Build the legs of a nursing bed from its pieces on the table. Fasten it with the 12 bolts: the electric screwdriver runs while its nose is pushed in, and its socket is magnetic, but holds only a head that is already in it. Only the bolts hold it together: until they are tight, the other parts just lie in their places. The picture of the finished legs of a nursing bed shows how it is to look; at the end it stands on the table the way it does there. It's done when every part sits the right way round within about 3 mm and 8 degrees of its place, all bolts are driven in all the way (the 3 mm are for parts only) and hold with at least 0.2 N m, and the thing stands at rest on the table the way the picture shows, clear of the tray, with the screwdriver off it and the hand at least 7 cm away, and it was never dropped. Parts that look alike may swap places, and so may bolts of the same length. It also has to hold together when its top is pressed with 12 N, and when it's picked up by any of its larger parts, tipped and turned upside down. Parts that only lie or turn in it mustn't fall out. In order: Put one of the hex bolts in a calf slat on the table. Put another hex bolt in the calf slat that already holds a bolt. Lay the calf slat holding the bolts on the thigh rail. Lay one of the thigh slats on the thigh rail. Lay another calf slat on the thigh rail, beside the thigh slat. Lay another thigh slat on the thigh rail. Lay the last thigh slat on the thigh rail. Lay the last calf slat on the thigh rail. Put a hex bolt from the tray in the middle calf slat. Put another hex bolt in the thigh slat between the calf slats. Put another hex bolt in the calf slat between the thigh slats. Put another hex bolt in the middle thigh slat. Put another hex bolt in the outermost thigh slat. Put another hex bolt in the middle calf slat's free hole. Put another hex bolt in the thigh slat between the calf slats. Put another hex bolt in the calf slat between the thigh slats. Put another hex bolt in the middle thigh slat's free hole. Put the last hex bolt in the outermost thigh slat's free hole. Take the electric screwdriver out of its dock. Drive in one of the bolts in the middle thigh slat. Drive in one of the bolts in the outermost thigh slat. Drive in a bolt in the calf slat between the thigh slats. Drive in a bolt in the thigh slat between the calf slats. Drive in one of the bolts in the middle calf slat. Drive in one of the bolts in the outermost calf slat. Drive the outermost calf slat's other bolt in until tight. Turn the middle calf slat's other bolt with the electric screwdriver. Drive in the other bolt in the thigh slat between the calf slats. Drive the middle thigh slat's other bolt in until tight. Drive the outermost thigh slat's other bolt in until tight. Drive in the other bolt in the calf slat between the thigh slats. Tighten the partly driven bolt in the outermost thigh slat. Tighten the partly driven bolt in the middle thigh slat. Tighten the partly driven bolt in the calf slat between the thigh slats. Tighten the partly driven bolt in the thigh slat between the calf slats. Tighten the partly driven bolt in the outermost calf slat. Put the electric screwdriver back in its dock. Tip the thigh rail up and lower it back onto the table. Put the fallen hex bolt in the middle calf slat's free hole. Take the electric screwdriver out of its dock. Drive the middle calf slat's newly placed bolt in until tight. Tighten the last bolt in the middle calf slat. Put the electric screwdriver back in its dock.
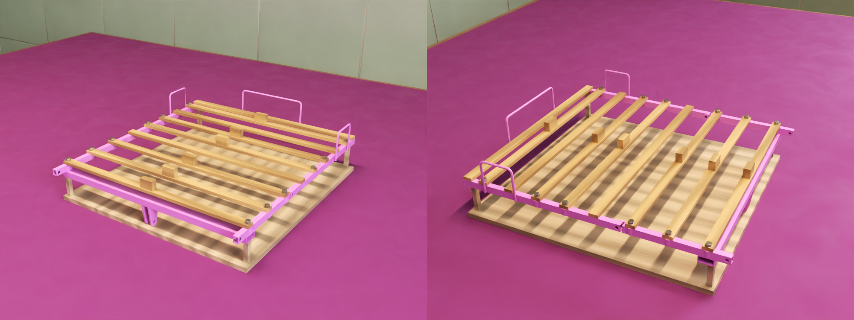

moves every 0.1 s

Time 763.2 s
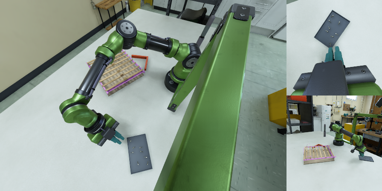C561 R479614257545585472448500415008e484552345

R549508474493479486500e494527473
R548510477494480487500
R541515482496483489500
R529518488497488492500
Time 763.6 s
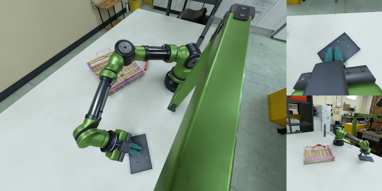C561 R498620248566573482473500404008e482562333

R515516494499494495500
R506511498
R501505500500500500500
hold
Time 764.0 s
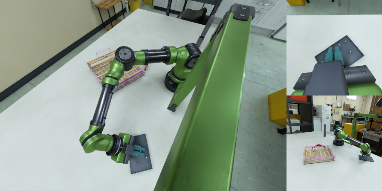C561 R500624247569571484476500403008e482567330

R499500500
hold
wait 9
R500502500
R500504499
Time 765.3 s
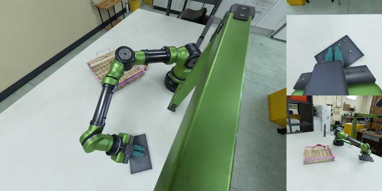C561 R500624247569571483476500403008e482567330

R501506499
R501507499
R500507500
R500505500
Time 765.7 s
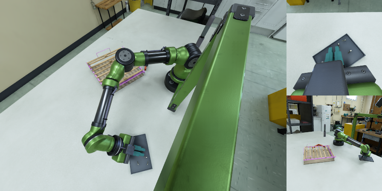C561 R500627247569571483476500403008e482568329

R500503499
R500502499
hold
R500501500
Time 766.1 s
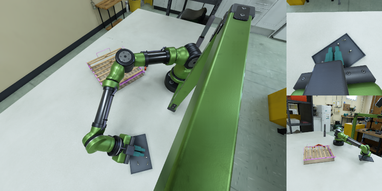C561 R500627247569571483476500403008e482569329

R500501500499501500497
hold
R500500500500500500500
hold
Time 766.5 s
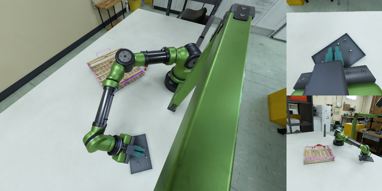C561 R500628247569571483476500403007e482569329

R500500500500500500505
R500500500500500500505
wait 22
R499498500500500500492
R498493501500501501500
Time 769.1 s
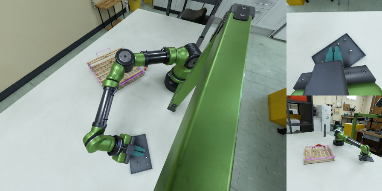C561 R500627247569571483476500403006e482569329

R495488503501503502500
R486483506502508505500e499487516
R476481510503513508500
R467484516505518512500
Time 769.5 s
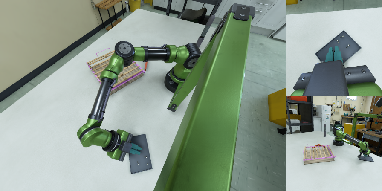C561 R495621249561576477465500406006e482563335

R462487521507522514500
R457489526509525514500
R455490529511526514500
R455491531513526513500e512469518
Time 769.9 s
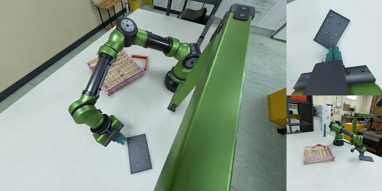C561 R479616258538588471438500421006e485549347

R457492533513525512500
R460493535514525511500
R464494537515524509500
R467494538515523508500
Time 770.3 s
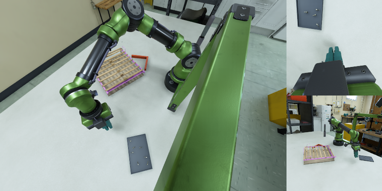C561 R460613274510598482412500453006e491537351

R468494539516523506500e509486496
R468495542517525505500
R470495545518526504500
R471494547519526502500
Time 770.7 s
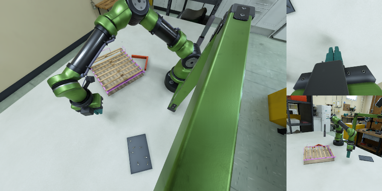C561 R448611290500600501401500484006e494532348

R474494547518525500500
R477497547518524499500
R481499547517523497500
R484500547516523495500
